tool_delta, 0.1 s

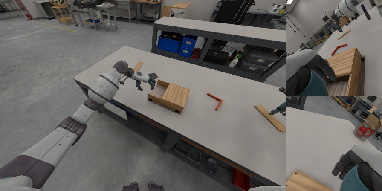R 1016 633 363, 0 100 1, 99 0 12, 72, tips 21 12 153, 30 104 155, 6 104 155. L 27 540 527, 27 96 6, -96 27 -2, 66, tips 21 -15 153, 30 -101 155, 6 -101 154. Base. Head 0 50. Camera 704, 0 77 64, 100 0 0

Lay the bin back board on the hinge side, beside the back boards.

R496499516500500499501t500500500i500500500m500500500 L500500500500500500501t500500500i500500500m500500500 B500500500
